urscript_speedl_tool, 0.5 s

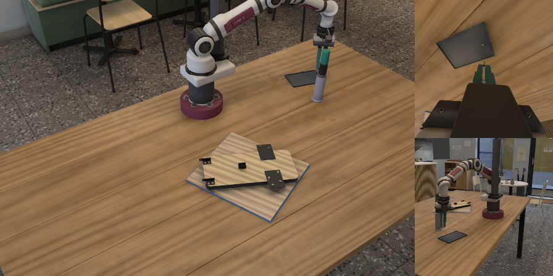R 468 967 1577, -1 99 -13, 99 -1 -16, 6. Camera 1045, 0 65 76, 100 0 0

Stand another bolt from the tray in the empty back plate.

speedl(in_tool([-0.099, -0.033, -0.204, 0.02, -0.15, 0.01]), a=5)
rq_move(253)
